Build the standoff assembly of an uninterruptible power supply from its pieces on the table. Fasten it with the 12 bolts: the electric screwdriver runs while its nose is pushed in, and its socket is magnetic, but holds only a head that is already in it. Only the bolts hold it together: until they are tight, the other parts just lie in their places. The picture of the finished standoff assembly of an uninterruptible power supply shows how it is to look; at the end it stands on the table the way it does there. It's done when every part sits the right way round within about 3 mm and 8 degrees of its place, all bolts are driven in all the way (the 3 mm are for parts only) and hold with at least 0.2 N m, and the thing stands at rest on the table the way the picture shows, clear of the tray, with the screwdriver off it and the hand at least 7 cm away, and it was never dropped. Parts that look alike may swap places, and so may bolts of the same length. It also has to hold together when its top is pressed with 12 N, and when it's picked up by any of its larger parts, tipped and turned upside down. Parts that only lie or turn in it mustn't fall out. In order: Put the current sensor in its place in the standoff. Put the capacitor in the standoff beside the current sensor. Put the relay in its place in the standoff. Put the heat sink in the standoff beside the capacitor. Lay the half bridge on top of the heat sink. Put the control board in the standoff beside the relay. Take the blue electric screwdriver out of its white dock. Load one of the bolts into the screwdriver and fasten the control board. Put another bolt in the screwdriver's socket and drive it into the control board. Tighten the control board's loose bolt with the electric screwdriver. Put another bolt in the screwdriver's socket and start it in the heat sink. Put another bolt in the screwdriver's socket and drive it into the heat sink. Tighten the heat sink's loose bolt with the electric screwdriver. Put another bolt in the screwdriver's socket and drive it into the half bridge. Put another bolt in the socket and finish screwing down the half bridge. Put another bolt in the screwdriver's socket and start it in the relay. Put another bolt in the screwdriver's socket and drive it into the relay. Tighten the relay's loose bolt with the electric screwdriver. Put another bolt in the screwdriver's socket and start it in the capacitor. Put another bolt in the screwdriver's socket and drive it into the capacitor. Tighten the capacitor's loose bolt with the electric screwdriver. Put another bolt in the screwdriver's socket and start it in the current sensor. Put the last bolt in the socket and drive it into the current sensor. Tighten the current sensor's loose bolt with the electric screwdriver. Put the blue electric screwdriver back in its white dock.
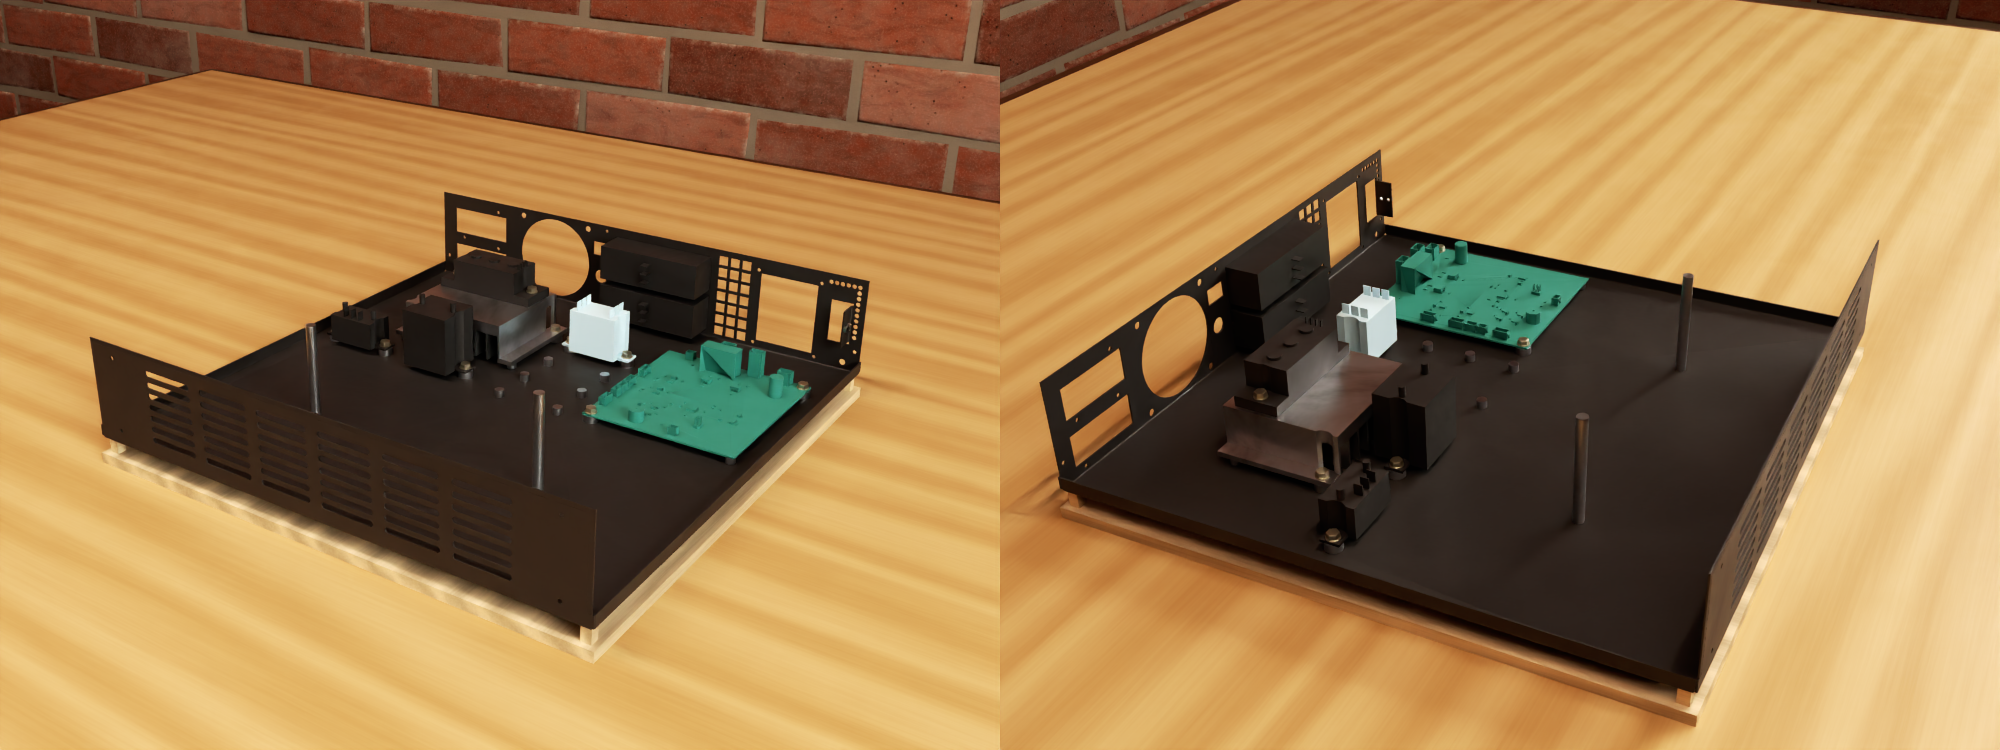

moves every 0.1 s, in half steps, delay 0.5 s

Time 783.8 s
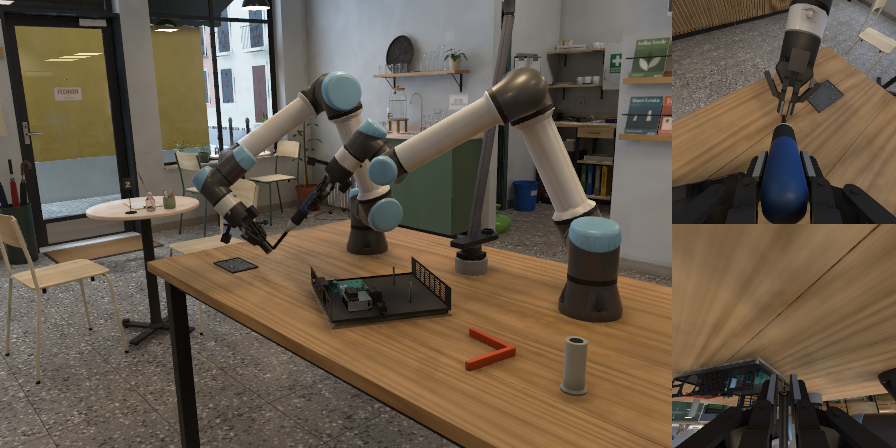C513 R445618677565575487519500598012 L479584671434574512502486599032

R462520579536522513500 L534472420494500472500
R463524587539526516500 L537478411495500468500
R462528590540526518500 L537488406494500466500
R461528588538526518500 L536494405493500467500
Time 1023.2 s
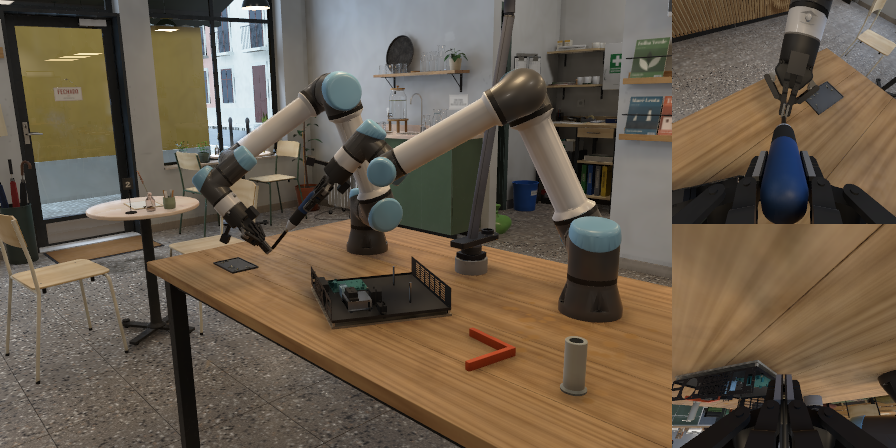C513 R444619678564576488519500598002 L478584671433574512502486599032

L504492499
hold
hold
R500502500
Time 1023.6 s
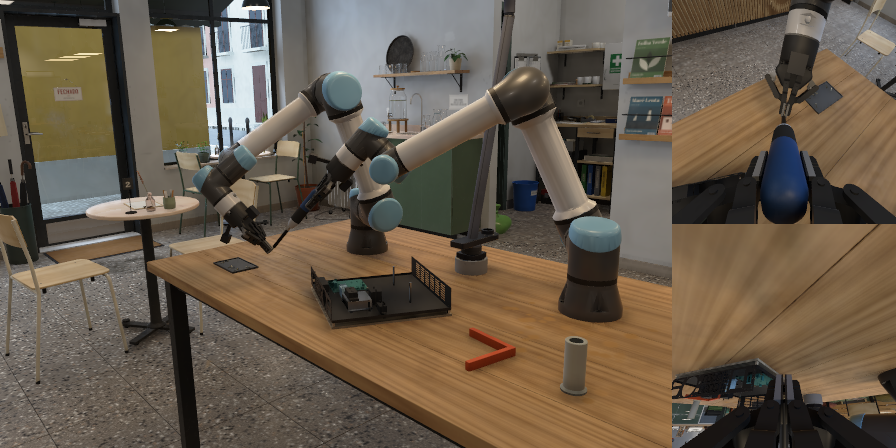C513 R445618677564576488519500598002 L479583671433574512502486599032

hold
R500500500
hold
hold
hold
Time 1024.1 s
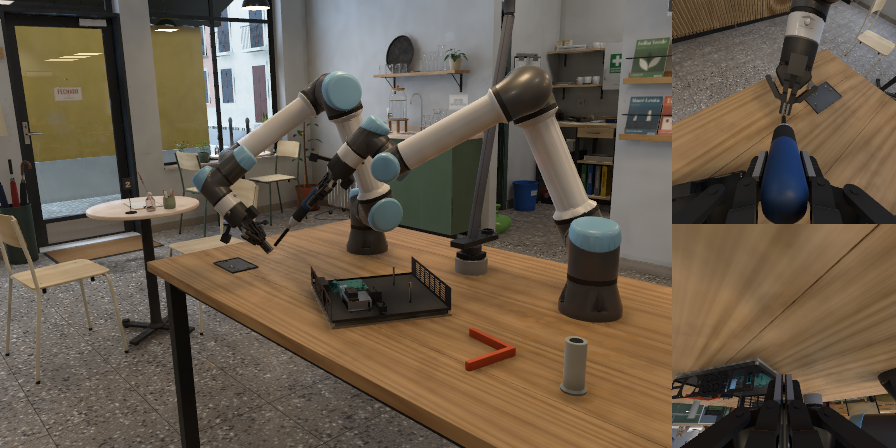C513 R445618677564575488519500598002 L480582671433574512502486599032

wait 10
R500498500
R500494500
R499490503499498503500
R493488511496494506500
R483494523494490513500
R471504538492484520500
R461516552490476527500
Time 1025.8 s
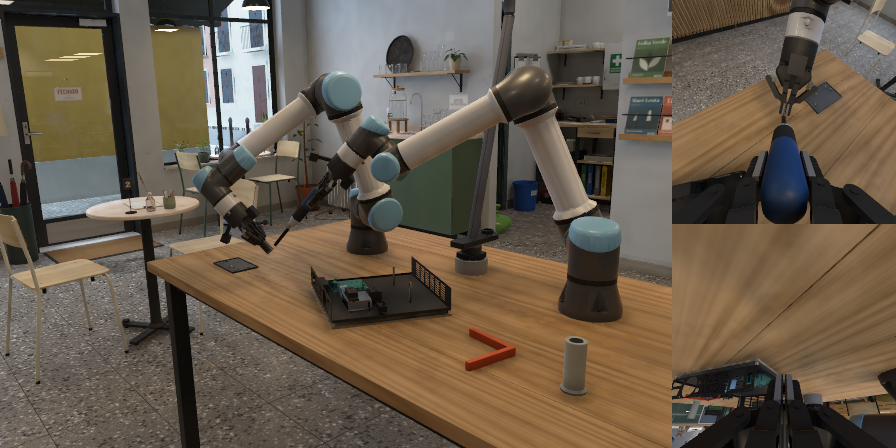C513 R445618677564575488519500598002 L480582671433574512502486599032

R449528567487470534500
R443536573489464540500
R441540578491460541500
R439538579494460542500
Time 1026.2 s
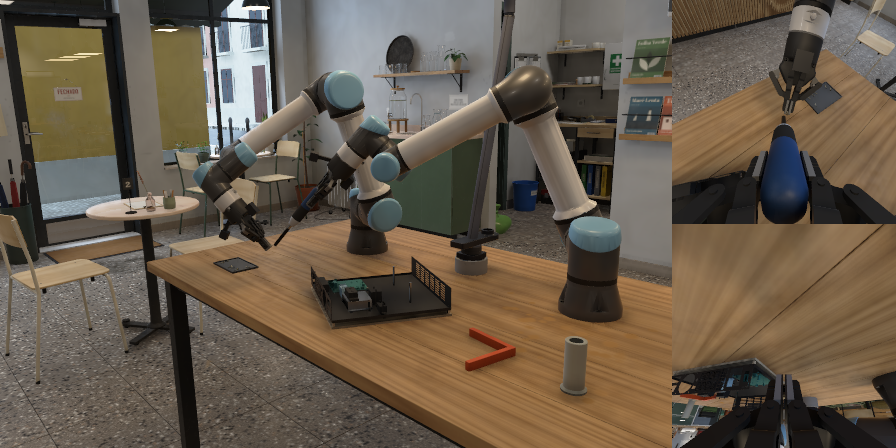C513 R443617680561578488515504599002 L480582671433574512502486599032

R440538576496460542500
R443538573499460539500
R449540567502464535500
R457538553504470528500
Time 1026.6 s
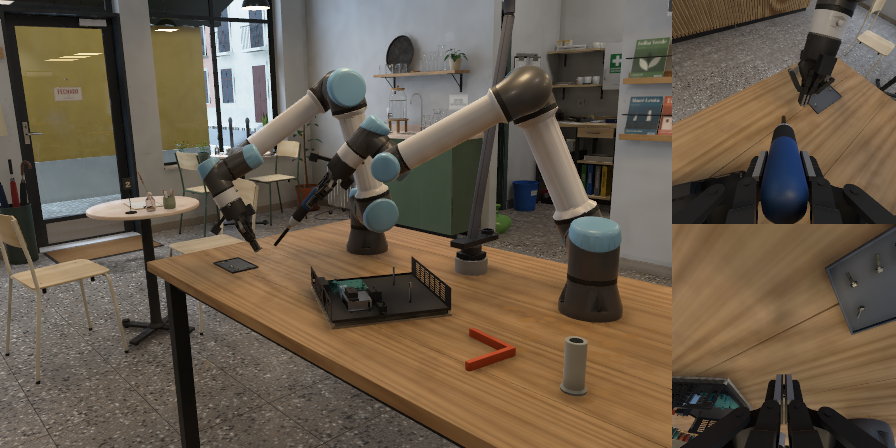C513 R432622694543590492491513599002 L480582671433574512502486599032

R471532538503478520500
R483524523503486514500
R491516512
R497510503501498504500
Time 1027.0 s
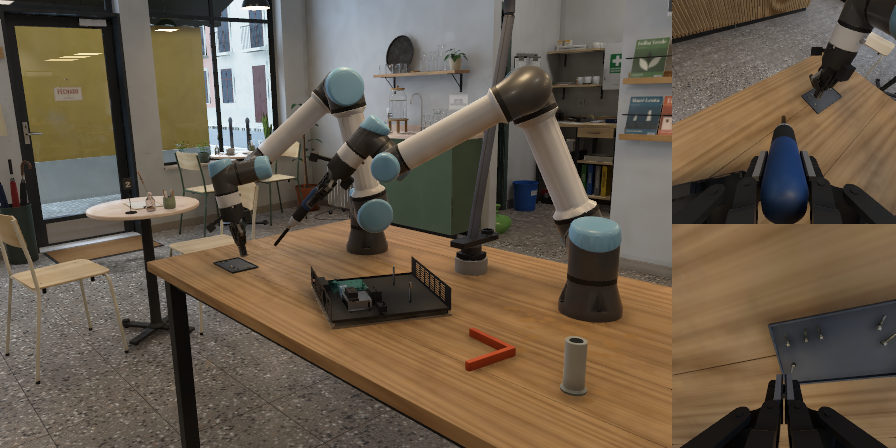C513 R419631711517598496458511590002 L480582671433574512502486599032

hold
R499500498501500502500
hold
hold
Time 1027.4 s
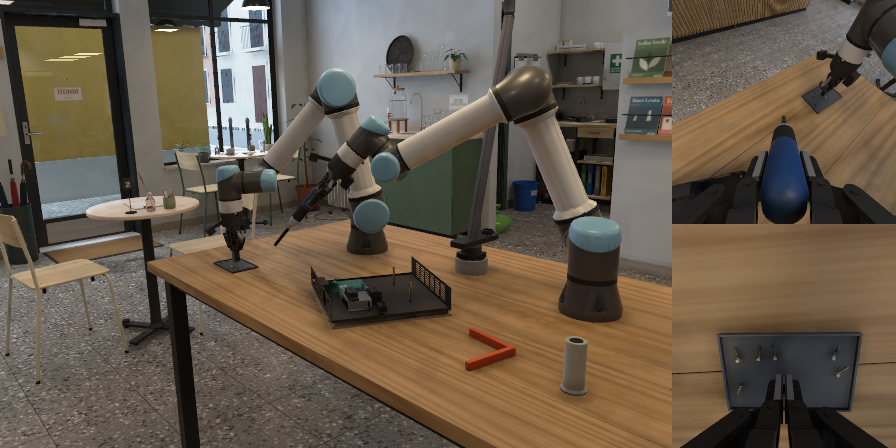C513 R412638720502600499442502581002 L480582671433574512502486599032

hold
hold
hold
hold
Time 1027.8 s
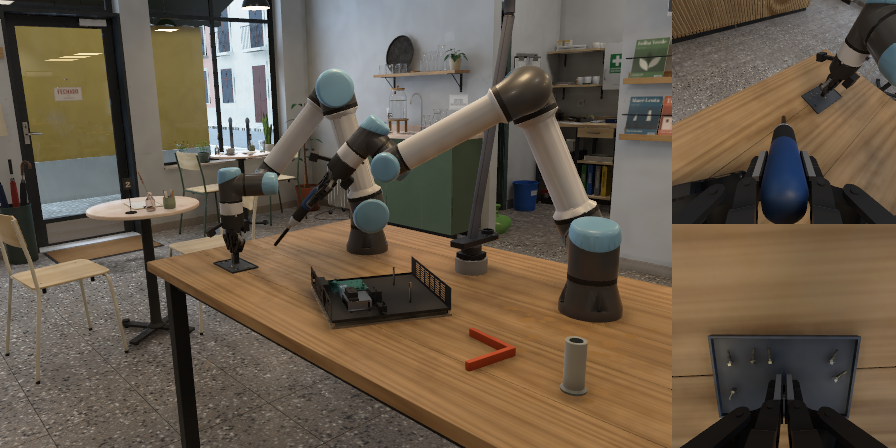C513 R411639720500600500441500581002 L480582671433574512502486599032

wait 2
R500504500
R500506500
R500506500
R500504500
R500504500
R500506500
hold
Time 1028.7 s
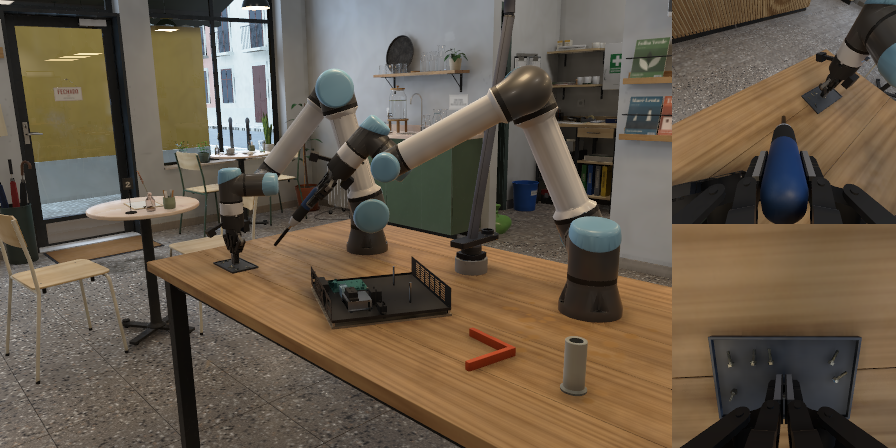C513 R411640720500600500441500581002 L480582671433574512502486599032

R500500500
hold
hold
hold
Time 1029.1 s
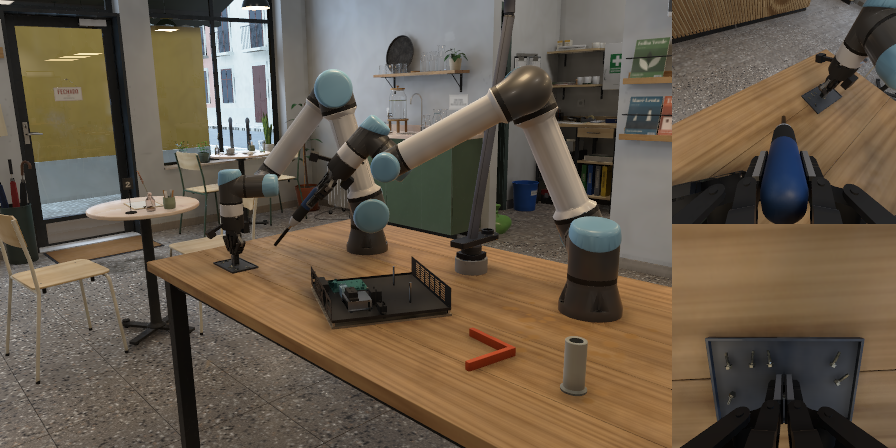C513 R411640720500600500441500581002 L480582671433574512502486599032

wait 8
R502500499500500500508
hold
hold
hold
R500494500
R500484500
R498480501
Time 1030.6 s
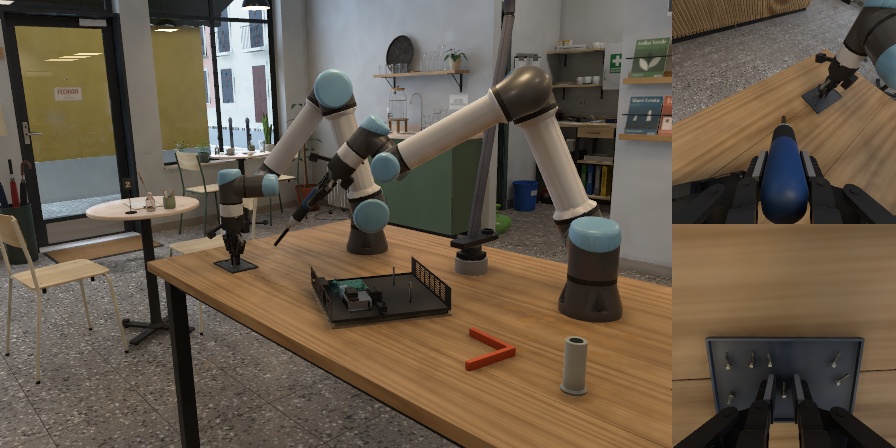C513 R411640720500600500441500581013 L480582671433574512502486599032

hold
hold
hold
hold
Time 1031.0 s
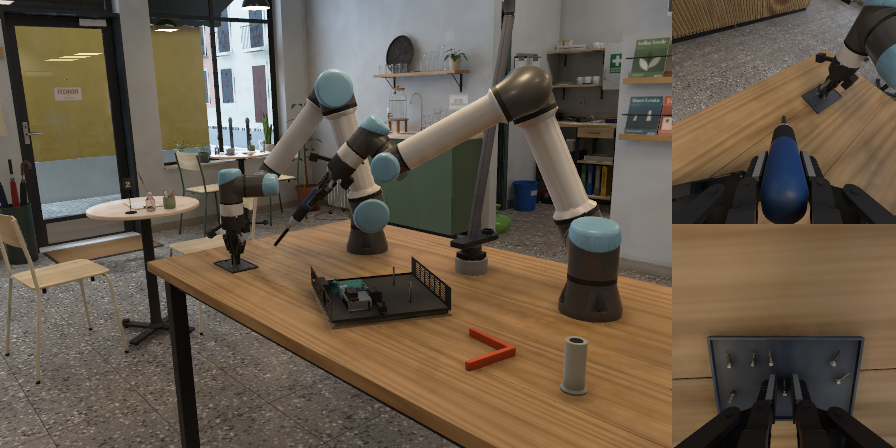C513 R411639720500600500441500581014 L480582671433574512502486599032

hold
hold
hold
hold
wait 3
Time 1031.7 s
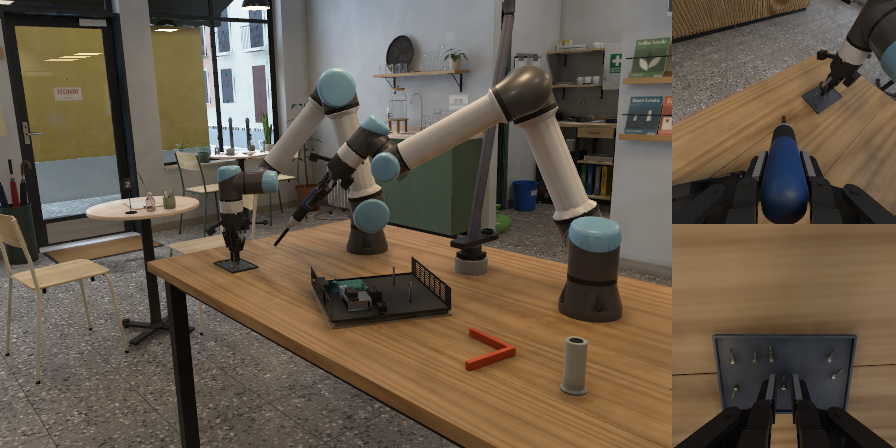C513 R411637720500600500441500581014 L480582671433574512502486599032

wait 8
R500496500
R500492500
R499490498
R497494499500500500503
R497498499500500500503
R499504498500500500503
R499508498500500500496
R500510500
hold
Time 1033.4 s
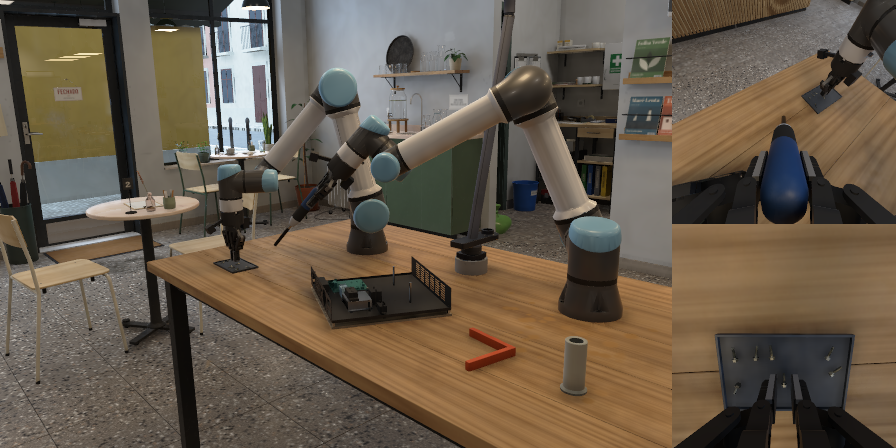C513 R411636720500600500441500581014 L480582671433574512502486599032

R500502500
hold
hold
hold
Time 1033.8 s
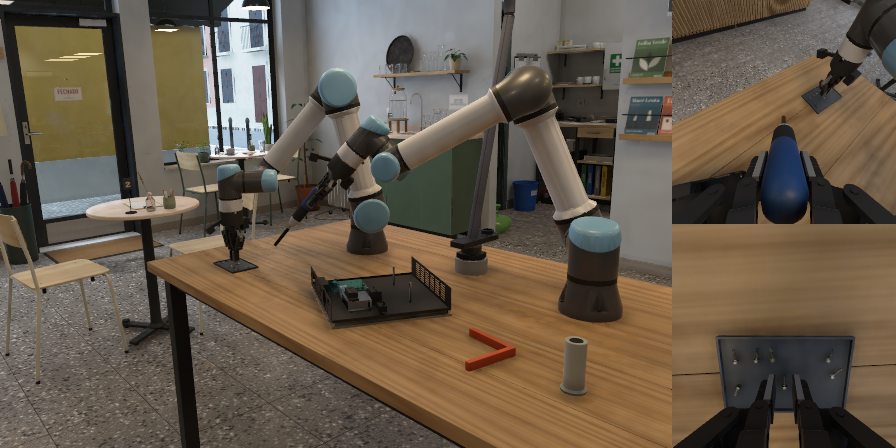C513 R411637719500600500441500581012 L480582671433574512502486599032

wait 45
R500502500500498500496
R500504500500494500500
R500506500500494500500
R500506500
R500508500
R500508500
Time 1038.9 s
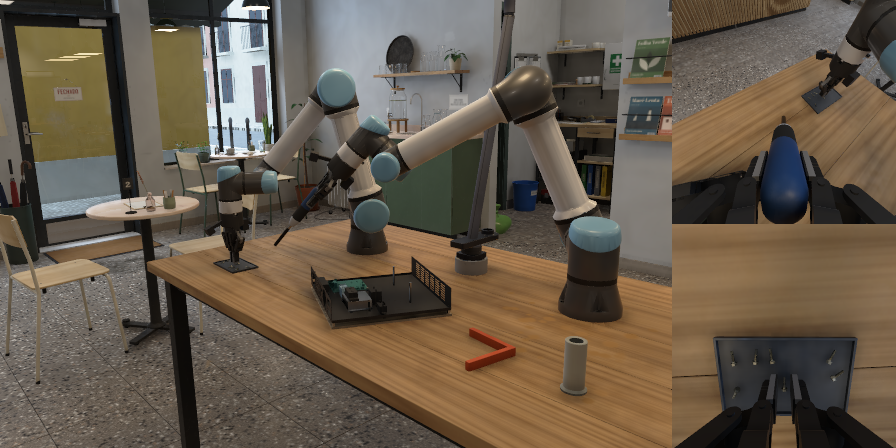C513 R411637720500600500441500581013 L480582671433574512502486599032

R500508500
R500506500
R500504500
R500502500
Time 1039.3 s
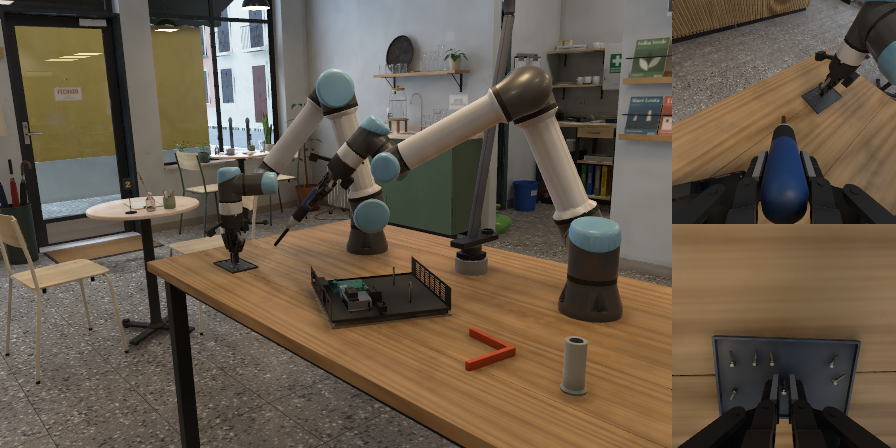C513 R411639720500600500438500579008 L480582671433574512502486599032

R500502500500500500495
hold
hold
hold
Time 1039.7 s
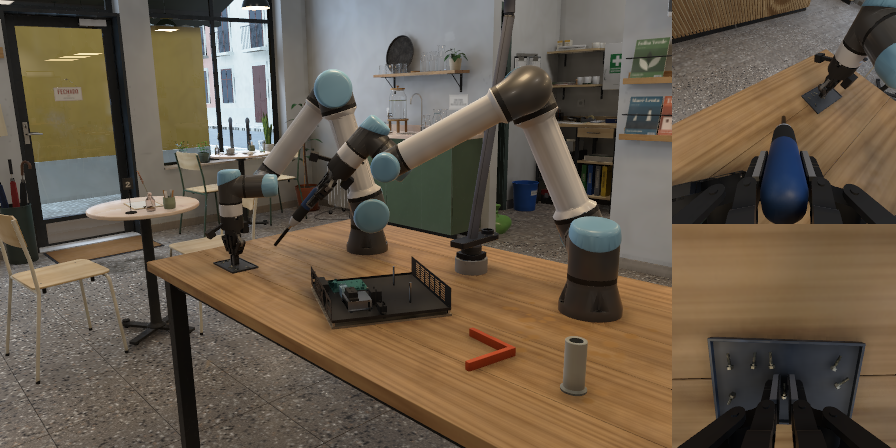C513 R411640720500600500438500579008 L480582671433574512502486599032

hold
hold
hold
R502498499
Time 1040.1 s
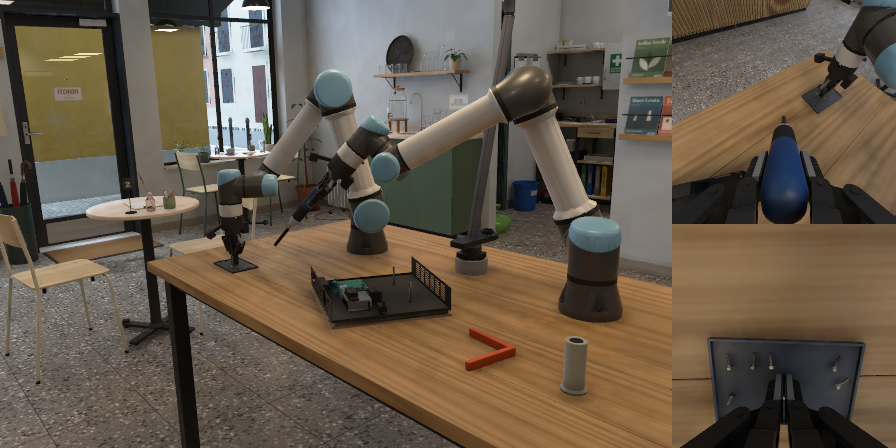C513 R411640719500600500438500579002 L480582671433574512502486599032

R502490499499500498500
R504482494499502496500
R510476486500508494500
R521468476498514488500
R531466462497522480500
R541468447499530473500
R551468435501536468500
R558470429502540463500
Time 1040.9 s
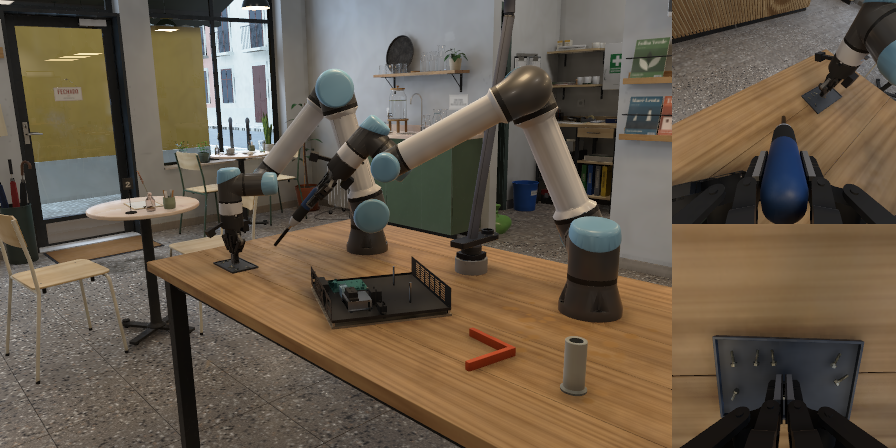C513 R411638719501600500439501579002 L480582671433574512502486599032

R561472426503542461500
R563472425506542458500
R561472426509540459500
R559472426511538458500
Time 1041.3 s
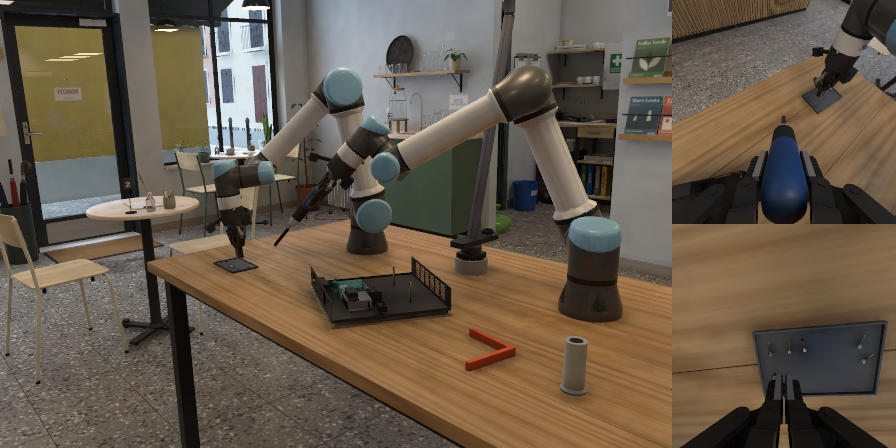C513 R418632711514599498453509588002 L480582671433574512502486599032

R553474435512534462500
R543480447510526469500
R530486460507520476500
R520490474505514483500
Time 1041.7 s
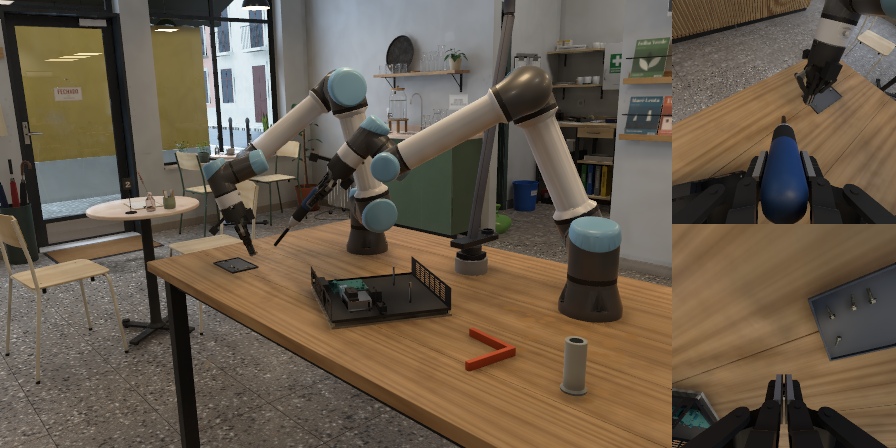C513 R431625695538592493485513598002 L480582671433574512502486599032

R510494486503506490500
R502498495501502496500
hold
R500500500
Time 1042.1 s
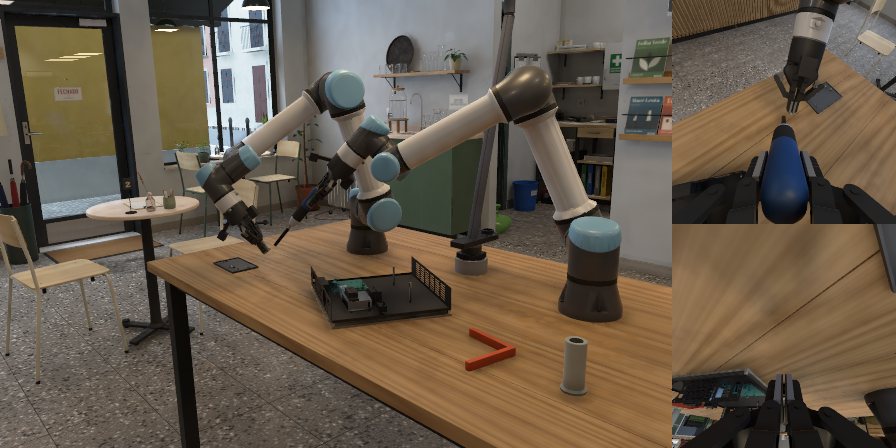C513 R442620681559580490512504599002 L480582671433574512502486599032

hold
hold
hold
hold
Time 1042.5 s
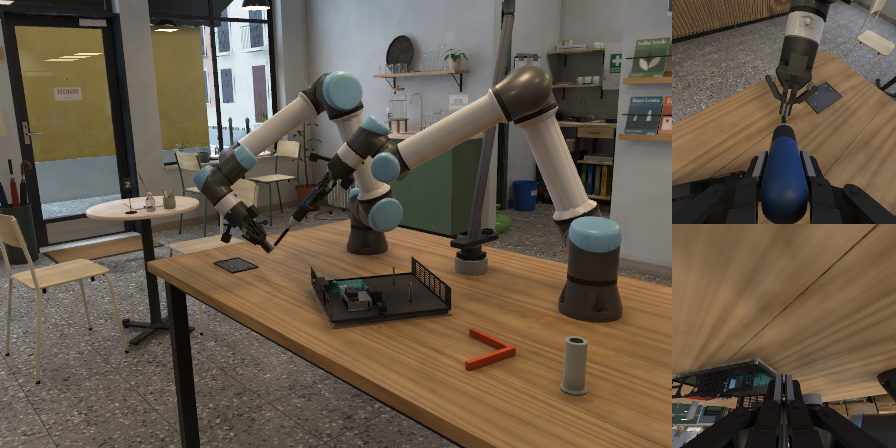C513 R445618677564576488518500598002 L480582671433574512502486599032

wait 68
L500502500
L498504501
L496506501
L494504502
L496502499
hold
L502502499
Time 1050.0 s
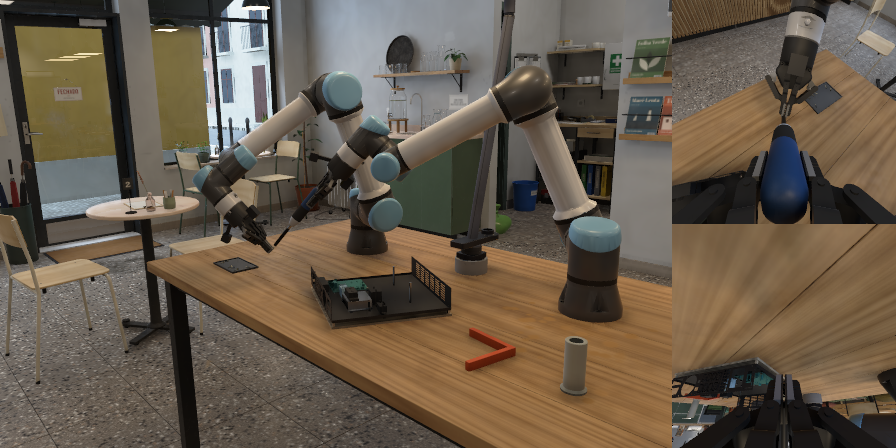C513 R445618677564575488519500598002 L480582671433574512502486599032

hold
L501502502
L499498504
L497498503
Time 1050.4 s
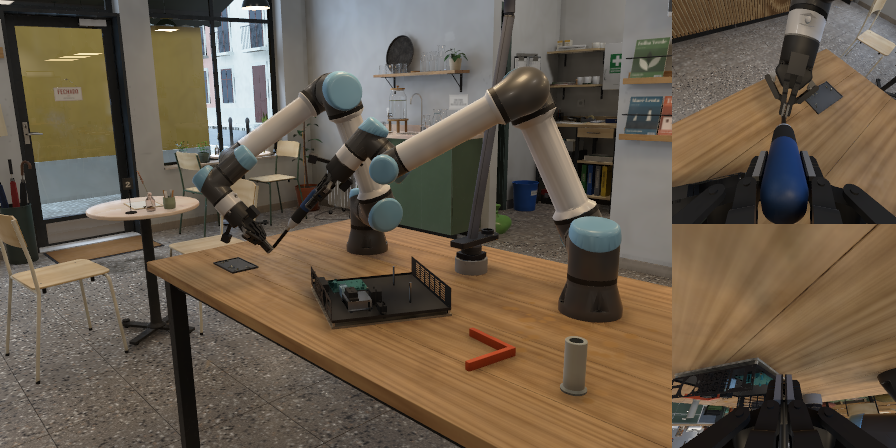C513 R445618677564576488519500598002 L479583671433574512502486599032

L496498499
L499498496
L499500498
L499502498
